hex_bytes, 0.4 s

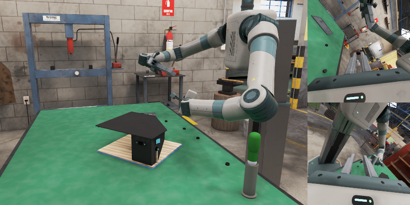R 115 176 1504, 71 27 -65, -50 -46 -74, 36. L 183 298 1327, 9 6 99, 38 -93 2, 17. Base. Camera 486, 0 24 97, 100 0 0

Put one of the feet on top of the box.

6808139806E3A09873B7F98B8BDAC66DA9E6A9DEB6800800800
